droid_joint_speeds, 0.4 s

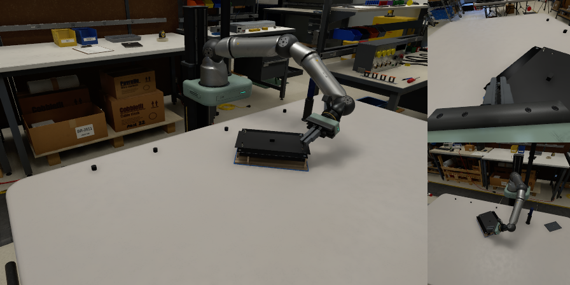R joints -23 75 -30 55 -37 72 -62, 715 -89 92, 0 -91 -41, -100 0 1, 6. Torso joints 498. Base. Camera 1297 -916 576, -72 52 -46, 59 81 1

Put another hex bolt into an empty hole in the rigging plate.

[0.01, 0.03, -0.01, 0.01, -0.01, -0.03, 0.04, 1.00, 0.000, 0.000, 0.000, 0.000]
